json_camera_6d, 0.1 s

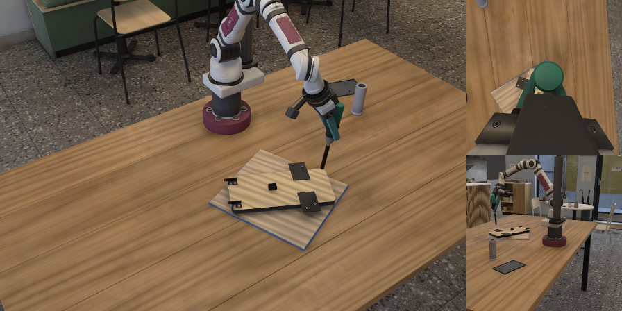R 270 -65 1327, 39 58 72, 37 61 -70, 30. Camera 1045, 0 -76 -65
{"arm": {"position": [0.270, -0.065, 1.327], "rotation": [0.842, -0.540, -0.020, 0.375, 0.610, -0.698], "gripper": 0.030}}

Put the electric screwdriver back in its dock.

{"arm": {"position": [0.310, -0.095, 1.346], "rotation": [0.833, -0.553, 0.000, 0.398, 0.600, -0.693], "gripper": 0.000}}
